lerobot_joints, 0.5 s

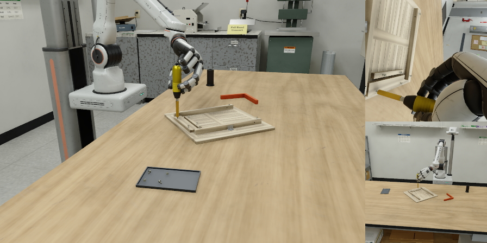R joints 13 2 127 -97 46 35, 520 -299 906, -22 -76 -61, 97 -23 -6, 24, tips 21 42 177, 33 89 178, 8 85 177, -15 61 80, -32 59 73. Torso joints 380. Base. Camera 857 -1341 1167, -28 90 -34, 96 29 -1
{"j1.pos": 12.7, "j2.pos": 1.9, "j3.pos": 127.4, "j4.pos": -97.4, "j5.pos": 46.1, "j6.pos": 35.1, "grip.pos": 17, "thumb_x.pos": 20.6, "thumb_y.pos": 41.7, "thumb_z.pos": 176.5, "index_x.pos": 33.5, "index_y.pos": 88.8, "index_z.pos": 177.8, "middle_x.pos": 8.2, "middle_y.pos": 84.6, "middle_z.pos": 177.4, "ring_x.pos": -14.6, "ring_y.pos": 61.0, "ring_z.pos": 79.8, "little_x.pos": -31.8, "little_y.pos": 59.1, "little_z.pos": 72.5, "t1.pos": 380.0, "forward.pos": 0.0, "left.pos": 0.0, "turn_left.pos": 0.0}

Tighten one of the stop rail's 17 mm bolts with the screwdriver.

{"j1.pos": 12.8, "j2.pos": 2.3, "j3.pos": 127.5, "j4.pos": -97.4, "j5.pos": 45.9, "j6.pos": 35.5, "grip.pos": 7, "thumb_x.pos": 25.6, "thumb_y.pos": 78.7, "thumb_z.pos": 163.5, "index_x.pos": 30.9, "index_y.pos": 72.0, "index_z.pos": 172.1, "middle_x.pos": 7.8, "middle_y.pos": 69.5, "middle_z.pos": 170.6, "ring_x.pos": -14.7, "ring_y.pos": 60.9, "ring_z.pos": 79.5, "little_x.pos": -30.9, "little_y.pos": 59.2, "little_z.pos": 72.8, "t1.pos": 379.8, "forward.pos": -0.1, "left.pos": 0.1, "turn_left.pos": 0.0}
